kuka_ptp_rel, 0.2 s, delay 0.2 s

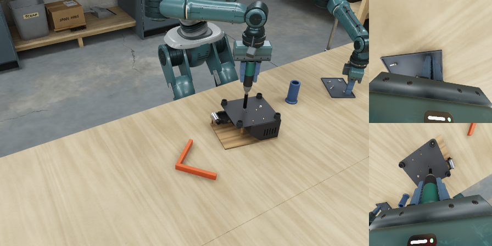R joints 102 34 -98 79 -80 90 -105, 541 -187 213, 0 0 -100, -51 -86 0, 30. L joints 80 36 -99 55 92 -73 57, 584 325 15, 0 0 -100, 62 -78 0, 3. Torso joints 346. Base. Camera 1260 -852 794, -67 40 -63, 51 86 0

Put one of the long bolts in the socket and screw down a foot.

R: PTP_REL {A1 -0.61, A2 0.02, A3 -0.17, A4 0.11, A5 -0.36, A6 -0.59, A7 0.07}
R: GRIP(0.0)
L: PTP_REL {A1 -0.04, A2 -0.16, A3 0.01, A4 -0.26, A5 0.03, A6 -0.04, A7 -0.10}
L: GRIP(0.0)
